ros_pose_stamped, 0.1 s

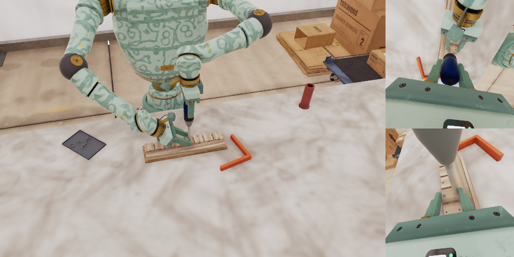R 472 17 792, -1 81 -59, 100 0 -1, 40. L 487 24 948, -1 0 -100, -100 -1 1, 37. Base. Camera 1365 -165 1711, -71 16 -69, 22 98 0
right_pose: {position: {x: 0.4716, y: 0.0165, z: 0.7917}, orientation: {x: -0.631, y: -0.630, z: -0.316, w: 0.323}}
right_gripper: {position: 0.0399}
left_pose: {position: {x: 0.4869, y: 0.0235, z: 0.9480}, orientation: {x: 0.710, y: -0.704, z: -0.002, w: 0.003}}
left_gripper: {position: 0.0371}
base: {forward: 0.0000, left: 0.0000, turn_left: 0.000}

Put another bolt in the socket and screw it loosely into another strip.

right_pose: {position: {x: 0.4714, y: 0.0165, z: 0.7921}, orientation: {x: -0.631, y: -0.631, z: -0.316, w: 0.323}}
right_gripper: {position: 0.0008}
left_pose: {position: {x: 0.4865, y: 0.0237, z: 0.9534}, orientation: {x: 0.709, y: -0.705, z: 0.000, w: 0.003}}
left_gripper: {position: 0.0270}
